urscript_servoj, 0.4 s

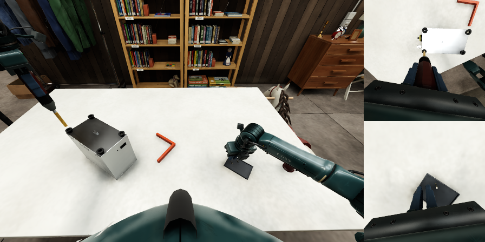R joints 38 45 -57 96 -131 77 -145, 474 -240 43, 19 3 -98, 13 -99 -1, 9. L joints 97 58 -74 70 -95 111 -32, 506 452 381, 0 1 -100, -68 -73 -1, 34. Torso joints 442. Base. Camera 112 0 614, 73 -1 -69, -1 -100 0
servoj([0.6598, 0.7769, -0.9919, 1.6738, -2.2897, 1.3380, -2.5257]) # right
rq_move(233) # right
servoj([1.6885, 1.0201, -1.2985, 1.2173, -1.6497, 1.9375, -0.5604]) # left
rq_move(177) # left
set_torso([0.442])
set_base([0.000, 0.000, 0.0000])

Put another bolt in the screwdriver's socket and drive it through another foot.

servoj([0.5707, 0.8508, -0.9926, 1.7720, -2.4139, 1.1561, -2.4982]) # right
rq_move(232) # right
servoj([1.6905, 1.0225, -1.2967, 1.2225, -1.6495, 1.9379, -0.5581]) # left
rq_move(255) # left
set_base([0.000, 0.000, 0.0001])
